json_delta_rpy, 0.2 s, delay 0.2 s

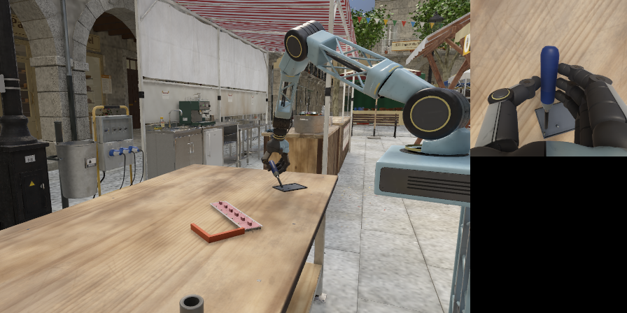R 753 -496 846, 26 -30 -92, -75 -66 0, 25, tips 0 -25 175, 30 23 178, 0 23 177, -30 23 178. Base. Camera 82 1012 1177, 51 -84 -16, -86 -52 0

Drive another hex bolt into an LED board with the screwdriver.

{"arm": {"position": {"x": -5.7, "y": 3.2, "z": -2.1}, "rotation": {"roll": 0.1, "pitch": 0.2, "yaw": -0.8}, "grip": 0.07}}
